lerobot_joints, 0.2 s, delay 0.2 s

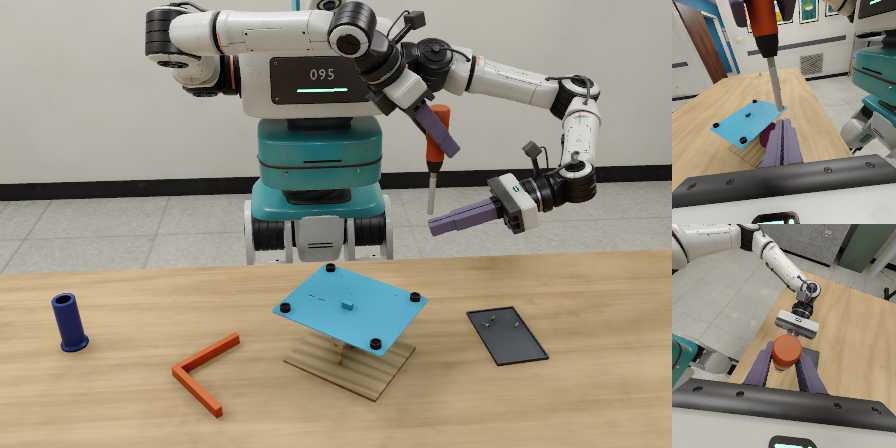R joints 116 5 -95 75 -40 63 139, 409 185 1107, -17 62 -76, 97 26 0, 37. L joints 53 74 -66 100 -27 64 -93, 411 185 947, 0 -95 -31, -100 0 0, 2. Torso joints 313. Base. Camera 1355 -82 1503, -86 8 -50, 9 100 0
{"right_j1.pos": 115.9, "right_j2.pos": 5.1, "right_j3.pos": -94.7, "right_j4.pos": 74.6, "right_j5.pos": -39.6, "right_j6.pos": 62.6, "right_j7.pos": 139.4, "right_grip.pos": 29, "left_j1.pos": 52.7, "left_j2.pos": 74.4, "left_j3.pos": -65.7, "left_j4.pos": 100.0, "left_j5.pos": -26.6, "left_j6.pos": 63.8, "left_j7.pos": -92.7, "left_grip.pos": 1, "t1.pos": 312.7, "forward.pos": 0.0, "left.pos": 0.0, "turn_left.pos": 0.0}

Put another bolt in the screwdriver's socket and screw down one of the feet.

{"right_j1.pos": 116.0, "right_j2.pos": 5.2, "right_j3.pos": -94.7, "right_j4.pos": 74.6, "right_j5.pos": -39.6, "right_j6.pos": 62.7, "right_j7.pos": 139.4, "right_grip.pos": 22, "left_j1.pos": 49.9, "left_j2.pos": 73.6, "left_j3.pos": -64.6, "left_j4.pos": 98.3, "left_j5.pos": -20.9, "left_j6.pos": 64.9, "left_j7.pos": -97.4, "left_grip.pos": 3, "t1.pos": 312.8, "forward.pos": 0.0, "left.pos": 0.0, "turn_left.pos": 0.0}
